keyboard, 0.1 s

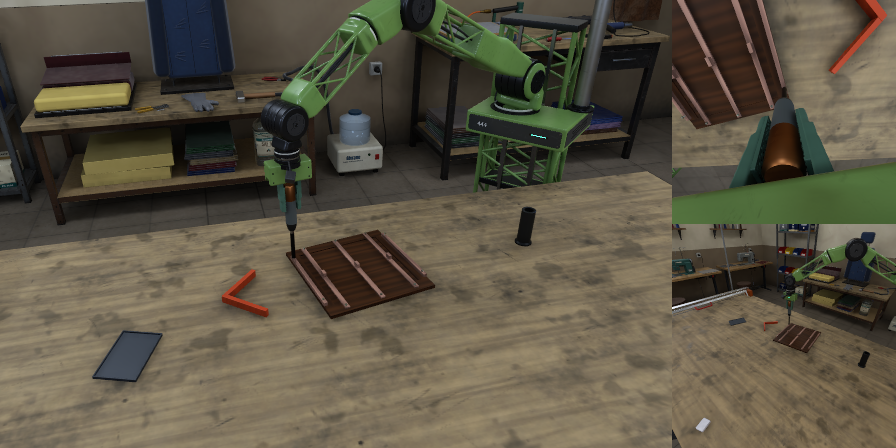R -123 702 1289, 1 100 -2, -92 1 -40, 30. Base. Camera 874, 0 50 87, 100 1 0

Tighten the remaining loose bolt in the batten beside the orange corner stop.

> x10
